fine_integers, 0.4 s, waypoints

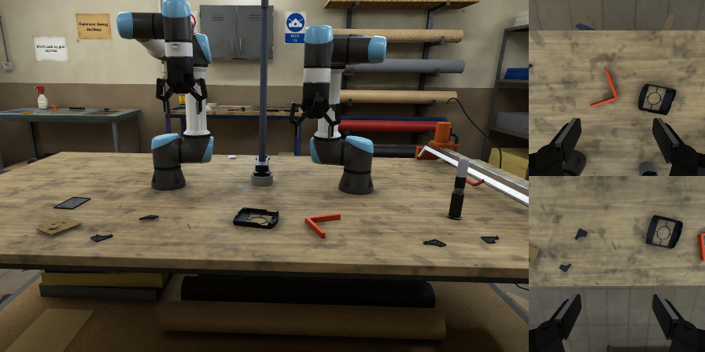R 518 -216 1149, -1 1 -100, 0 100 1, 85. L 534 174 1084, 0 0 -100, 0 -100 0, 85. Camera 1589 66 1260, -96 -3 -28, -4 100 1
51821,-21585,114872,2,-31354,-197,8522,53365,17436,108352,31413,7,-14,8539

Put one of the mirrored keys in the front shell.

51436,-22297,113571,-409,-31440,-203,8522,53611,18747,107652,31412,282,-14,8539
